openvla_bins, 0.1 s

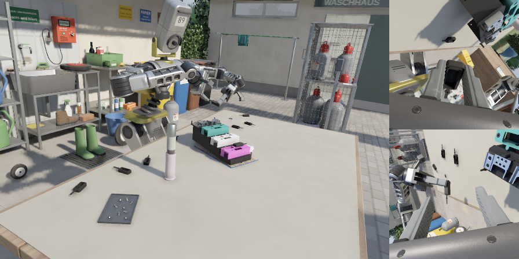R 68 -184 1322, 46 35 81, -29 93 -23, 61. L 142 -153 1549, -64 68 -37, 12 -38 -92, 25. Base. Camera 526, 7 -94 -32

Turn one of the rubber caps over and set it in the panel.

134 124 138 147 130 121 122 131 121 117 107 132 130 1 128 128 128
